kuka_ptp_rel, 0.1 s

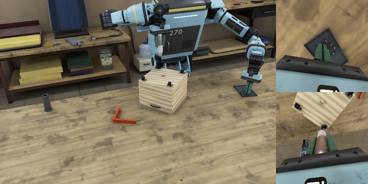R joints 128 63 -85 132 109 -99 69, 347 -259 1089, 1 0 -100, 4 -100 0, 32. L joints 75 39 -66 79 68 -73 -25, 560 251 777, 10 -18 -98, -86 -51 1, 3. Torso joints 449. Base. Camera 1840 -810 1622, -85 23 -47, 28 96 -5

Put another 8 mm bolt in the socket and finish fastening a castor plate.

R: GRIP(0.0)
L: PTP_REL {A1 1.21, A2 -1.84, A3 -1.27, A4 -1.70, A5 -1.16, A6 -2.75, A7 0.75}
L: GRIP(6.8)
